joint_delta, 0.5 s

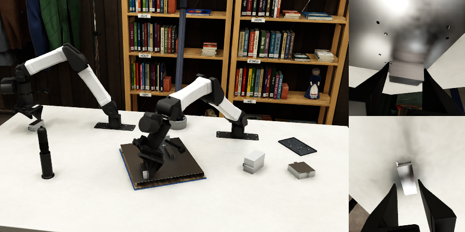R joints -72 29 82 69 90 -60, 141 -669 57, 0 1 -100, 20 98 1, 46. L joints 35 52 49 53 76 -26, 496 -37 44, 21 -44 -87, 90 43 0, 71. Camera 1689 208 791, -91 -12 -40, -14 99 2

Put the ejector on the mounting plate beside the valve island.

L500500494502499500498
